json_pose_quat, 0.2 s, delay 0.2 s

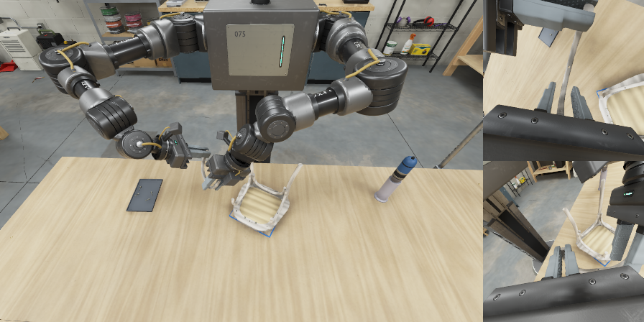R 433 -162 226, -43 72 -55, 87 49 -4, 8. L 532 -133 188, 3 -58 -82, -38 75 -54, 31. Base. Camera 910 -15 713, -67 -5 -74, -5 100 -2
{"right": {"position": [0.433, -0.162, 0.226], "rotation": [0.421, -0.450, -0.755, -0.223], "gripper": 0.008}, "left": {"position": [0.532, -0.133, 0.188], "rotation": [0.045, 0.188, -0.934, 0.300], "gripper": 0.031}, "base": [0.000, 0.000, 0.000]}

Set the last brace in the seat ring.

{"right": {"position": [0.433, -0.163, 0.226], "gripper": 0.000}, "left": {"position": [0.531, -0.133, 0.187], "gripper": 0.000}}
